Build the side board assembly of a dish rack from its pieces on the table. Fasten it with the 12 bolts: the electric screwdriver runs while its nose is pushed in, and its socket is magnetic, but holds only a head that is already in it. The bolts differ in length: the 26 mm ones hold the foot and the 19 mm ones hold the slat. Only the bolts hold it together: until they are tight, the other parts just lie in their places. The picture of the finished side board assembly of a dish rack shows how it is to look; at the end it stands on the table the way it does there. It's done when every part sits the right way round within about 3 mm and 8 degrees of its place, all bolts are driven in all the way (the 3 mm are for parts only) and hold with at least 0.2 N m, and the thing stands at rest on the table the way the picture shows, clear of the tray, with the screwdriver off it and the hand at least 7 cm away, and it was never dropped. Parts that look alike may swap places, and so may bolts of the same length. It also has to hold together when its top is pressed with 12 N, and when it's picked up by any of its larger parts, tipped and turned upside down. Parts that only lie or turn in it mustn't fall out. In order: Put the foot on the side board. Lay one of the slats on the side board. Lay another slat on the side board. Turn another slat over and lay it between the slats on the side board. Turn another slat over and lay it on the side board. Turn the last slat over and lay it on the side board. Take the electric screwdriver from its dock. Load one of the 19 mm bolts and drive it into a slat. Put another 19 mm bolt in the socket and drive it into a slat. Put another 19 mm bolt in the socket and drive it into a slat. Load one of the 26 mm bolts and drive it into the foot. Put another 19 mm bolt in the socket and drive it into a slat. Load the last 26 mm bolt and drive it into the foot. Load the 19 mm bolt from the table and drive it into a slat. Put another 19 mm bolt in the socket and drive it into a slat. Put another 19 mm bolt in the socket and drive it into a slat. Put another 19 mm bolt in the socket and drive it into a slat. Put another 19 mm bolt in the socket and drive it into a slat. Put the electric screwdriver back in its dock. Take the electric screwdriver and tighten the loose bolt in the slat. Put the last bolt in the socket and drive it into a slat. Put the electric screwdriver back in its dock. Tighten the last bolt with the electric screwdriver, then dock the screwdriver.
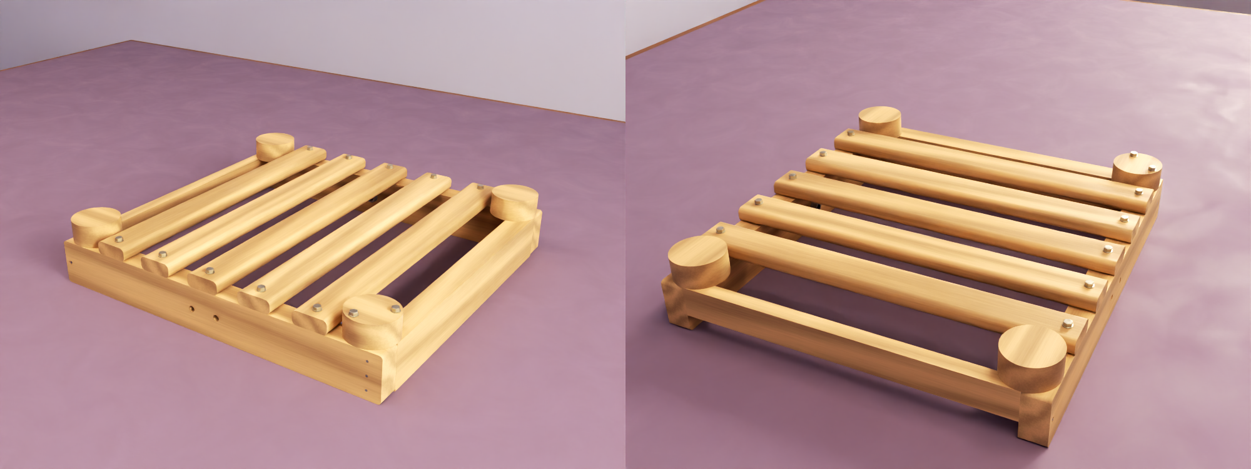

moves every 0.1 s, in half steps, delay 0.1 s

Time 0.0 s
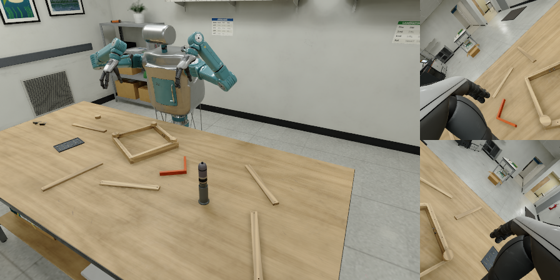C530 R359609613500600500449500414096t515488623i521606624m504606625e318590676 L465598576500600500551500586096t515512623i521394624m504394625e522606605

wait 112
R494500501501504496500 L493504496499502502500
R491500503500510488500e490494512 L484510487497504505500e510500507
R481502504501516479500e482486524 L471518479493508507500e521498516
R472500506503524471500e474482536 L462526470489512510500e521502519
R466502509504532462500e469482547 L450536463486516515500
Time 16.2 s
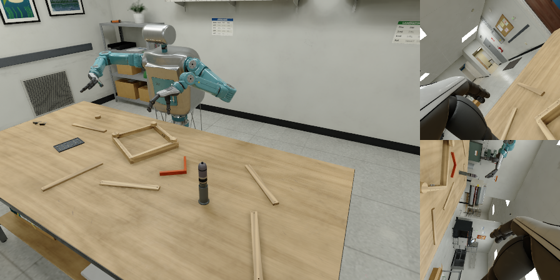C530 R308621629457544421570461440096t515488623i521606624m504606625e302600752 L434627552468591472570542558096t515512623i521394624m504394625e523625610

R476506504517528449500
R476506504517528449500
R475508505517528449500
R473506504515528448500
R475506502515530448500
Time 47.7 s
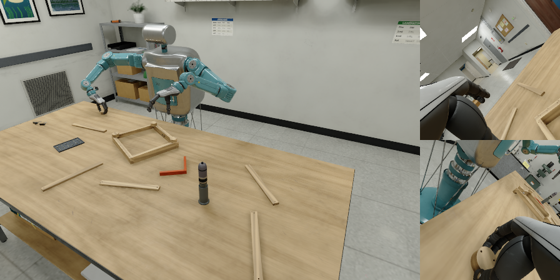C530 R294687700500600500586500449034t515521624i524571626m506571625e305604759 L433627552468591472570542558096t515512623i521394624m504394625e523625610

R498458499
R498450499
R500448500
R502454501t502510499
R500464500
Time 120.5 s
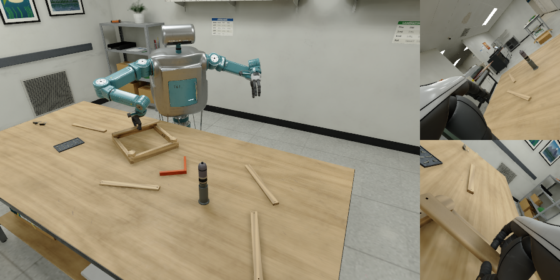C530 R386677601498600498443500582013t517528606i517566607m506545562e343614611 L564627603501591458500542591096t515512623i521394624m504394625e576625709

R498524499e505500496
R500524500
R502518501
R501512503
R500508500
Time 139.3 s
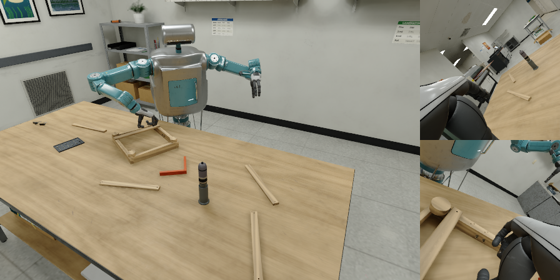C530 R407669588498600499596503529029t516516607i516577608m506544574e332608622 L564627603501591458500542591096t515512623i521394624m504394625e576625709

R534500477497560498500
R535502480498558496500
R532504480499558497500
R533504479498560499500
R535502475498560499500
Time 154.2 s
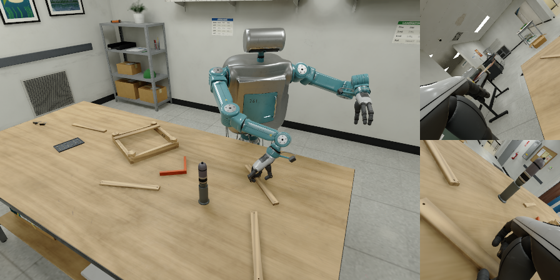C530 R554689483500600500404500472029t516517607i516577608m506544574e522627534 L666627507493591458517542589096t515512623i521394624m504394625e698625609

R503506499t500505499i500495499m500500497
R502510501501500498500t500508498i501493498
R502510501t500508498i501492498m500500497
R500512500t501506499m500500497
R500510500t500496501i499504501m500500504
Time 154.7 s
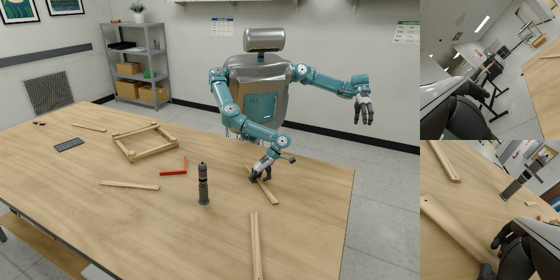C530 R555691483501600500404501472016t516525605i517568606m506544570e523628535 L666627507493591458517542589096t515512623i521394624m504394625e698625609

R500512500i499506502
R500512500
R500512500
R499510502
R500500500
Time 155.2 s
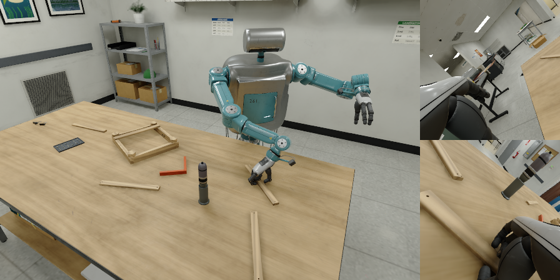C530 R554694483500600500404500472023t516521606i517573607m506544575e524629535 L666627507493591458517542589096t515512623i521394624m504394625e698625609

hold
hold
Ri500501501
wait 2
Rt500501500i500500501
R499502502i500499500m500500499
Rt500504500i500496499m500500498
Rt501507499i501493498m500500497
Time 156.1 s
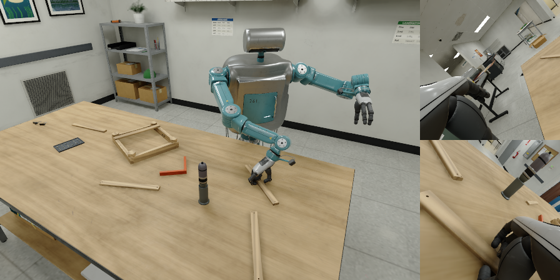C530 R554693483500600500404500472022t516521606i517572607m506544574e524629535 L666627507493591458517542589096t515512623i521394624m504394625e698625609

Rt501508498i501493498m500500497
Rt501507498i501494498m500500497
Ri501495499m500500497
Rt500505499m500500497
Rt500506499i501494499m500500497
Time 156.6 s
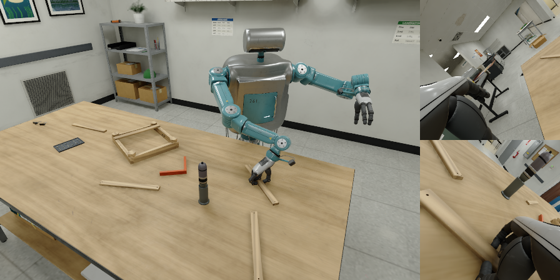C530 R554694484501600500404501472013t517528605i518567606m506544569e523629535 L666627507493591458517542589096t515512623i521394624m504394625e698625609

Ri501493498m500500497
Rt501507498m500500497
Ri501492498m500500497
Rm500500497
Ri501492497m500501498
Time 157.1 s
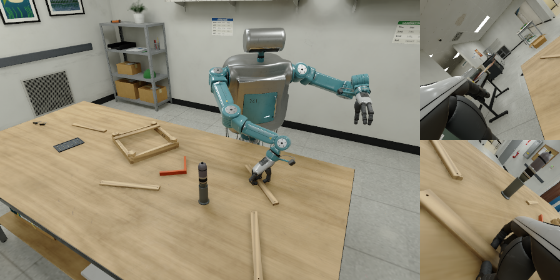C530 R554694484501600500404501472012t517528606i518567607m507544564e523629535 L666627507493591458517542589096t515512623i521394624m504394625e698625609

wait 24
Rt500507498
hold
hold
hold
hold
hold
R500498500
R500492500
R500478500
R500466500
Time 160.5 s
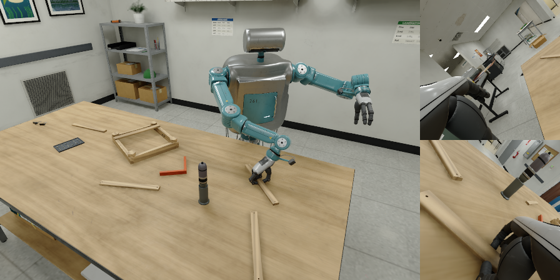C530 R554692484501600500404501472013t517528606i517567607m507545563e523629535 L666627507493591458517542589096t515512623i521394624m504394625e698625609

R497450501
R492438497500498500500
R479434499500494500500e457460482
R463442505500490500500e439450479
R440458508500484500500e414446485
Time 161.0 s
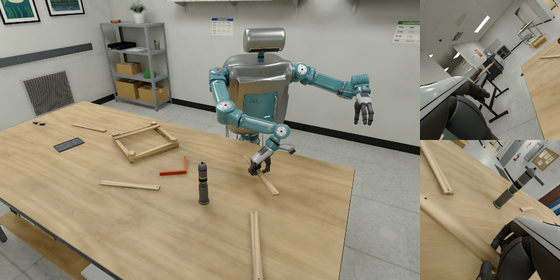C530 R552678484501600500405501469013t517528606i517567607m507545563e517623532 L666627507493591458517542589096t515512623i521394624m504394625e698625609

R422472513500476500500e397442490
R407484518502472501500e386446502
R401490519502472501500
R401492524503472499500
R400494528502470501500e384478541
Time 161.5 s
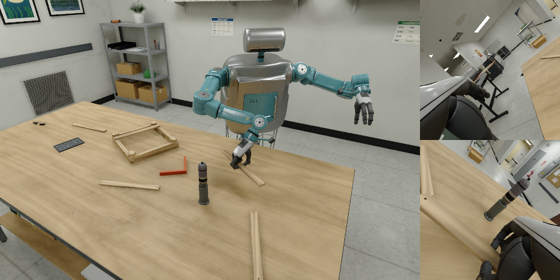C530 R529672488500600499415500448013t517528606i517567607m507545563e490610531 L666627507492591458517542589096t515512623i521394624m504394625e698625609

R400492528500470500500
R401494531500470500500
R403494532502472501500
R403492535502472501500
R405492536501470498500
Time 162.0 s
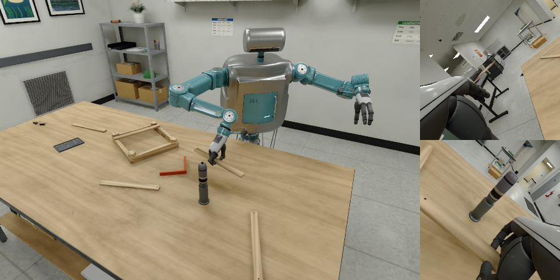C530 R503670496500600500432500427013t517528606i517566607m507545563e460606547 L666627507492591458517542589096t515512623i521394624m504394625e698625609

R404494540501470498500
R405494543500472500500
R407492544500472500500
R410490546500470500500
R411490549500470500500
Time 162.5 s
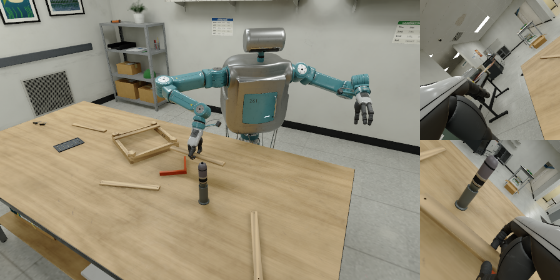C530 R478668507501600500454500411013t517528606i517566607m507545563e439603576 L666627507492591458517542589096t515512623i521394624m504394625e698625609

R413494553500470500500
R413498556500470500500e489496627
R414502558500470500500
R416504560500470500500
R417502561500470500500
